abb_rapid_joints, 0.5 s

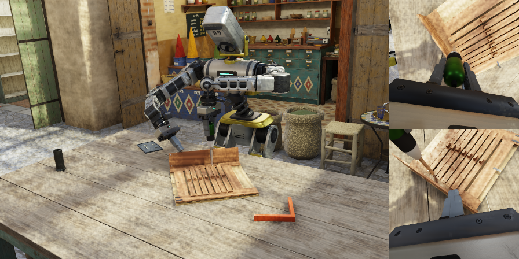R joints 65 21 -69 70 -80 63 -55, 534 18 102, 0 71 -71, 100 0 0, 0. L joints 94 35 -90 96 93 -92 -28, 463 132 174, 1 1 -100, 100 0 1, 36. Torso joints 363. Base. Camera 1705 1019 677, -75 -59 -30, -60 80 -6
T_ROB_R: MoveAbsJ [65.5,21.3,-68.6,69.5,-80.2,63.0,-54.7], vmax, fine, tool0;
T_ROB_R: g_MoveTo 0.0;
T_ROB_L: MoveAbsJ [93.5,34.5,-90.0,96.0,92.6,-91.7,-28.4], vmax, fine, tool0;
T_ROB_L: g_MoveTo 35.6;
Set_torso [363.5];
Set_base [0.0,0.0,0.0];

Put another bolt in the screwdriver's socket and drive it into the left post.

T_ROB_R: MoveAbsJ [65.5,21.4,-68.6,69.6,-80.2,63.0,-54.6], vmax, fine, tool0;
T_ROB_L: MoveAbsJ [93.6,35.3,-89.9,97.0,92.9,-91.9,-28.2], vmax, fine, tool0;
T_ROB_L: g_MoveTo 25.7;
